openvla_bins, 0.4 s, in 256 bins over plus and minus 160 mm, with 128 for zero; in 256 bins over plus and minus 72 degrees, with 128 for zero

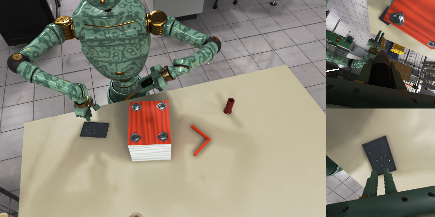R -390 44 1301, 1 58 82, -19 80 -56, 15. L -101 -101 1146, -87 39 31, 25 88 -40, 36. Base. Camera 1219, -2 -58 -82

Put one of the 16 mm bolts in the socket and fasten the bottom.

130 141 139 128 94 79 36 128 128 128 128 128 128 61 128 128 128
